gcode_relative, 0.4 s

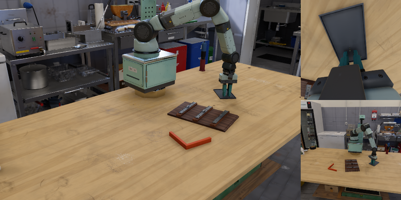R 350 295 19, 3 -2 -100, 62 78 0, 18. Camera 1220 -1065 647, -69 60 -40, 66 75 0

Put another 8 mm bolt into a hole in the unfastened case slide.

G91 G1 X0.0 Y0.0 Z-1.5 A0.0 B0.0 C0.0 S15.1
